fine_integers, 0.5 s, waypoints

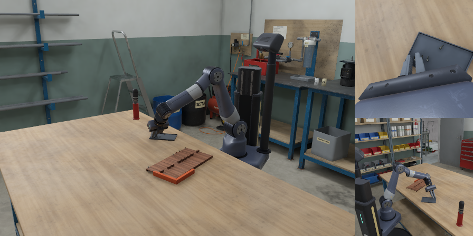R 369 -383 23, -32 -50 -80, -84 54 0, 11. Base. Camera 1806 550 660, -84 -46 -30, -48 88 0
36851,-38305,2311,12210,-22356,4062,1121,0,0,0

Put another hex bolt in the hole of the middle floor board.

36901,-38371,1930,12221,-22358,4065,1121,-3,-2,0
